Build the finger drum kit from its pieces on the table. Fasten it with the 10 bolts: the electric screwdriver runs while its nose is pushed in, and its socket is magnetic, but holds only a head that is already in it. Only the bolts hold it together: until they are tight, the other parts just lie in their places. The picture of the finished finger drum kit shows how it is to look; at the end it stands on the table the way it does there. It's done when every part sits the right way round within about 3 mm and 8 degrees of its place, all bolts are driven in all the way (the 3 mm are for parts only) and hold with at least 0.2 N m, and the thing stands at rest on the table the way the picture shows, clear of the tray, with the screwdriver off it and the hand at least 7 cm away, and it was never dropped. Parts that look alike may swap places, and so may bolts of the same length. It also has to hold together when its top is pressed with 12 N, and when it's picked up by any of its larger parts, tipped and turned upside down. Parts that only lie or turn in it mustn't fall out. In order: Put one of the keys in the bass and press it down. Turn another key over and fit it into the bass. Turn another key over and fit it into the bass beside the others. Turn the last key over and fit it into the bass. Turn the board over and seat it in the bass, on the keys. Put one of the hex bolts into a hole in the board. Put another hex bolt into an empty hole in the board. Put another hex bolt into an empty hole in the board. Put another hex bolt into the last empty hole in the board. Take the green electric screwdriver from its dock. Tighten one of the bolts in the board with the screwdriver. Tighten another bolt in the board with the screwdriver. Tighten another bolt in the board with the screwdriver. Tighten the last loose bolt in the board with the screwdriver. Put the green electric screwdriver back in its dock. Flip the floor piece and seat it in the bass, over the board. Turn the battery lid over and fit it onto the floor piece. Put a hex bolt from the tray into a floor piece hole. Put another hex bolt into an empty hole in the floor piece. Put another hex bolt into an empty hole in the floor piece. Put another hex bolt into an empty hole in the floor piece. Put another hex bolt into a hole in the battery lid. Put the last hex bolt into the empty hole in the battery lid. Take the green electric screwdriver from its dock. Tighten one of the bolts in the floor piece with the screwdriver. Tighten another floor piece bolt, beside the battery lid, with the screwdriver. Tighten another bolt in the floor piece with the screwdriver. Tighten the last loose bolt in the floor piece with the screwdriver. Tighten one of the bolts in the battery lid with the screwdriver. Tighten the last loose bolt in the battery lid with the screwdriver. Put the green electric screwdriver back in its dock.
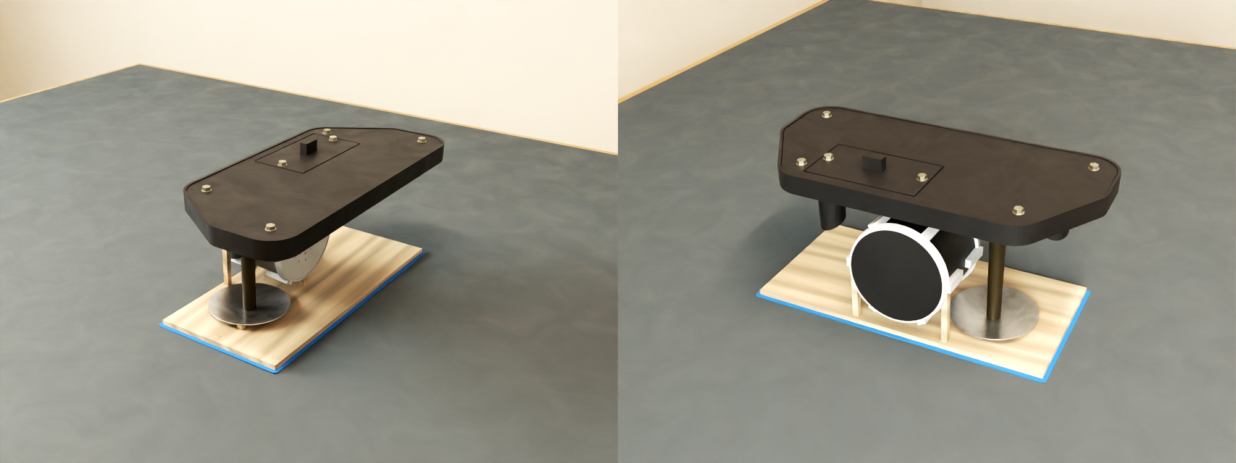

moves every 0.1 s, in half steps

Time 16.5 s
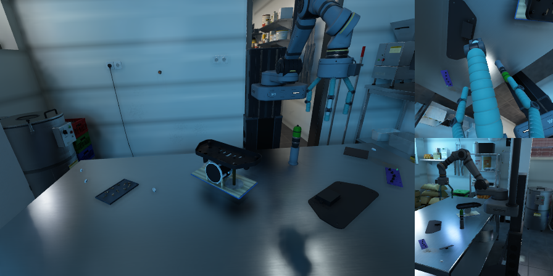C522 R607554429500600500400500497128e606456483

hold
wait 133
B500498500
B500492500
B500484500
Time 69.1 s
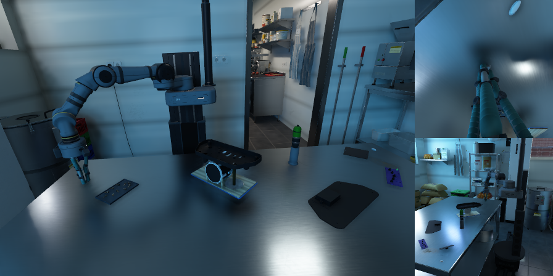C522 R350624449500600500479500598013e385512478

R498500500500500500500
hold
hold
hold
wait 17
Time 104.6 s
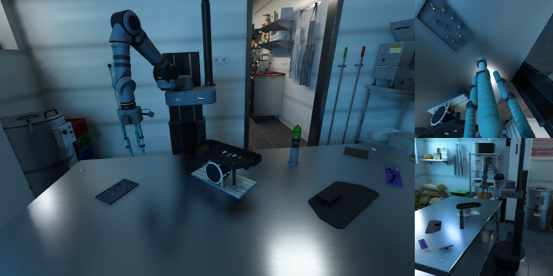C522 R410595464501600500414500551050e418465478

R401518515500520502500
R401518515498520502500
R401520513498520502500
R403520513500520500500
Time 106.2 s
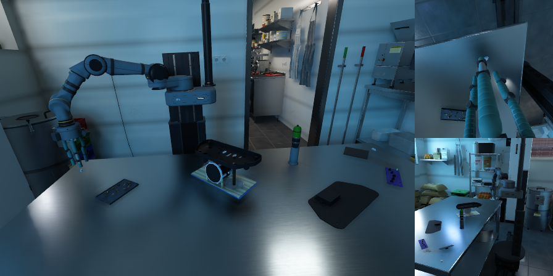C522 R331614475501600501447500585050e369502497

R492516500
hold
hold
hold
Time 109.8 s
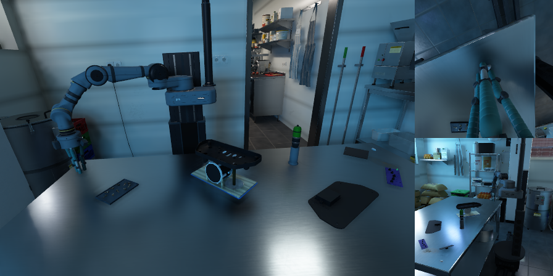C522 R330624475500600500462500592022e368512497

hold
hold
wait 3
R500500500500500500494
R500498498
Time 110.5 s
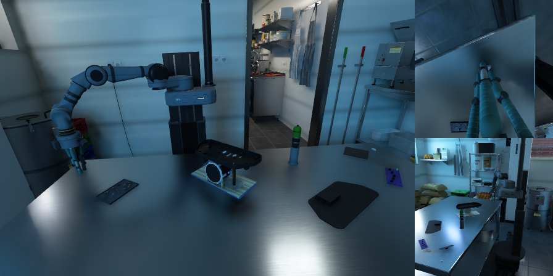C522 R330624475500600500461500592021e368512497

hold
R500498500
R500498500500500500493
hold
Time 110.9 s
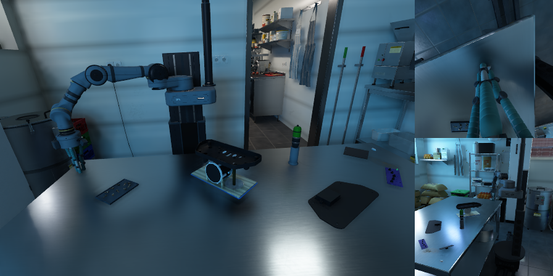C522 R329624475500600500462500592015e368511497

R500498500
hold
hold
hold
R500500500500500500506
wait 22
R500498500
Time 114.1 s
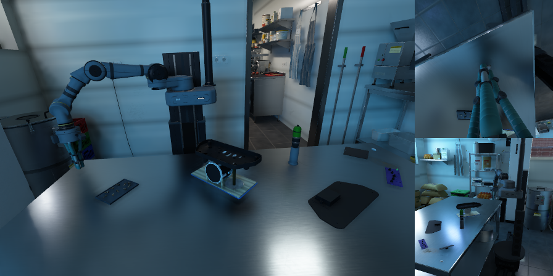C522 R330618474507599488467514593013e366507501

R502488498441518471500
R499488496434520476500
R499488496433524482500
R498490498435528488500
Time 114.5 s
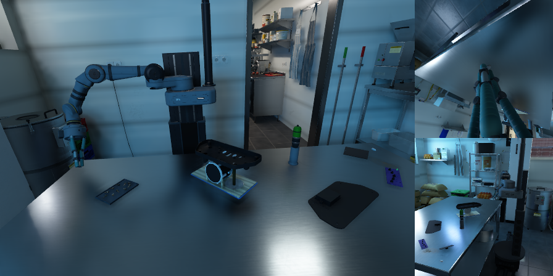C522 R330616474517581443487559580012e357511521

R494494501436532494500
R492496502439536500500
R492498500442540505500
R494502499447544508500
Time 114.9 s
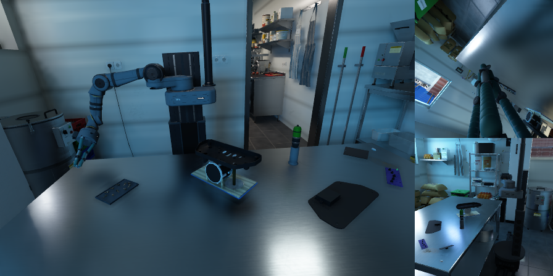C522 R329615474496548412504588548012e355523537

R492508502457546508500
R493514503469544508500
R496520503483528505500
R498524500494512503500
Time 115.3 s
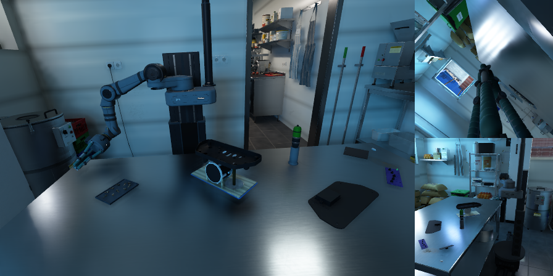C522 R328618474470529409509596528012e360538541

R498516500
hold
hold
hold
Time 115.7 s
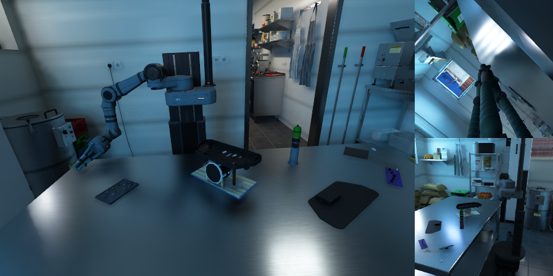C522 R327620474470529409509596528012e361540541

hold
R500502500
R500504502
R501508504500498500500
R503508504
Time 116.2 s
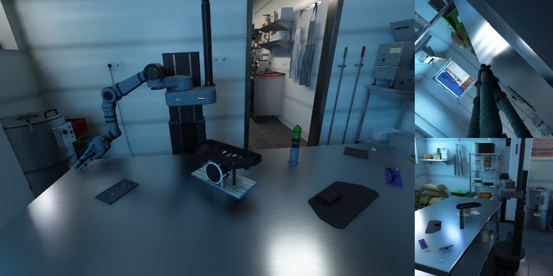C522 R328621475470529409509596528012e361541541

R503504506
R501502506
R502502508
R502504508
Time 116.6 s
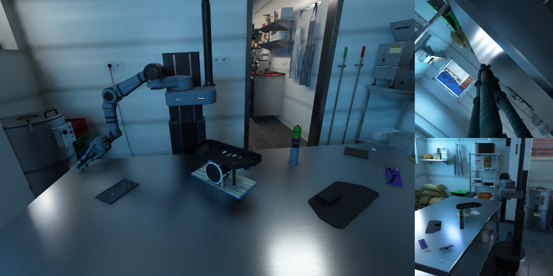C522 R328621476471529409509596528012e361542542

R502504508
R502506508
R502506508
R502506508
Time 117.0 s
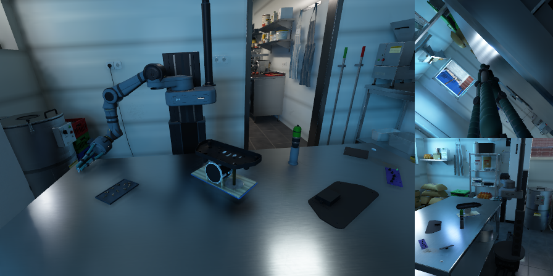C522 R329622477471529409509596527012e361543544

R502506508
R502506508
R502506508
R502504508
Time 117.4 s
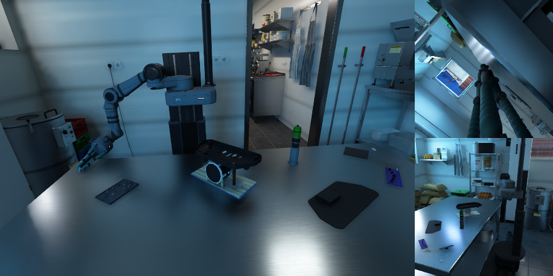C522 R329622479471529409509596527012e361543545

R501502506502500500514
R501500504500500500510
hold
R502498500
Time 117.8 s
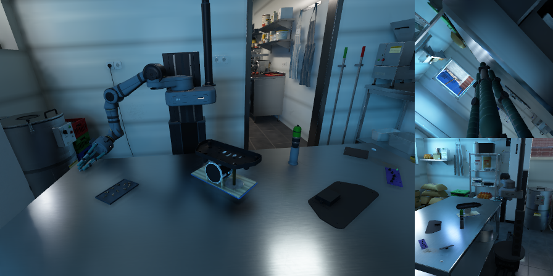C522 R329622480471529409509596527022e361543546

R502498500
R500498500
hold
hold
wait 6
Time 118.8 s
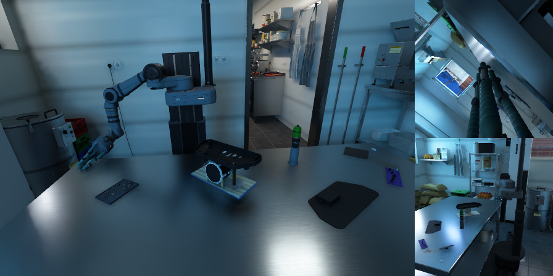C522 R329622480471529409509596528022e361543546

R500496500500500498522
R500486500501498494500
R502476500501494484500
R504480497505488462500
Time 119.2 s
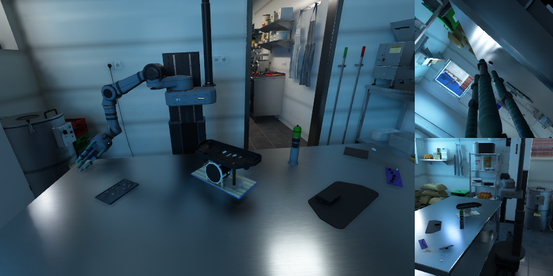C522 R330619480476532408518594529043e359538546

R504490497514482444500
R502496500525482440500
R504498501534486443500
R506498501543494447500
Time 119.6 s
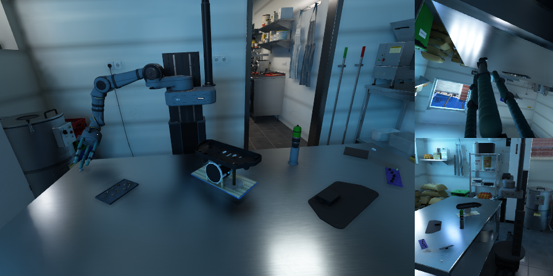C522 R331618480506554416550571549044e353526543

R505498503550502454500
R502498502554508461500
R502500502557514467500
R500498502558522472500
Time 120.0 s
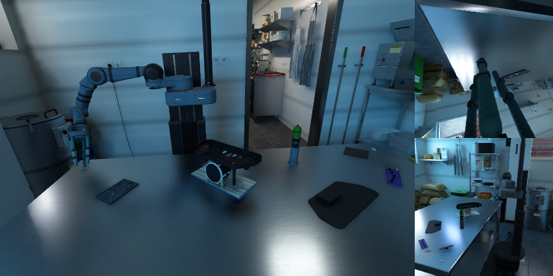C522 R331617480520580443570529565044e353514531

R498498502559528480500
R498498500561534488500
R498498500558540497500
R498496498554544506500
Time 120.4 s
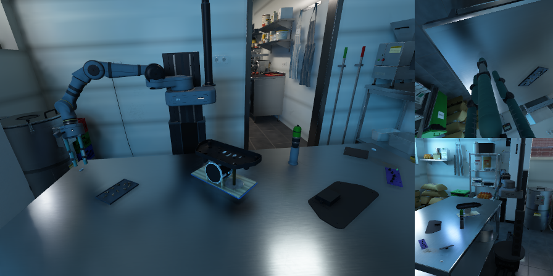C522 R330617481515596477587499549044e359506515

R498496500549546511500
R499500496540544515500
R499506496528536517500
R502506498514520511500
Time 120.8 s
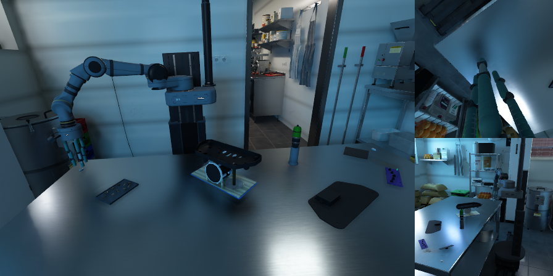C522 R329617480500600499598500522044e367502501

hold
hold
hold
hold
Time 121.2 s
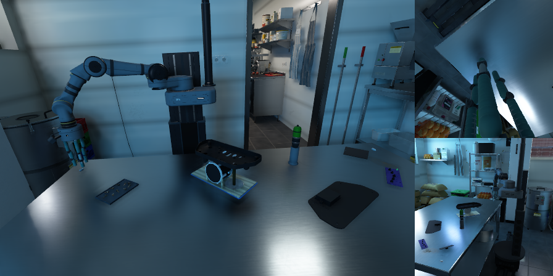C522 R329617480500600500598500521044e368502500

hold
hold
hold
hold
R500500500
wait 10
R500506502500502500481
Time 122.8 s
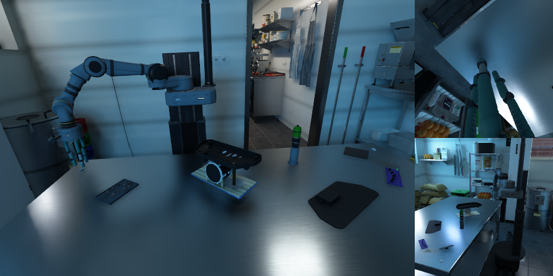C522 R330617480500600500598500521044e368502500

R503520504500504500500
R503532504500504498500
R502532502500504500500
R500524502500504500500
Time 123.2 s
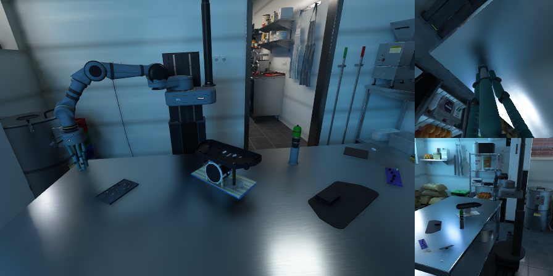C522 R330623481500600500598500518025e367507500

R500510500
R500502500
hold
R500500500500500500493
hold
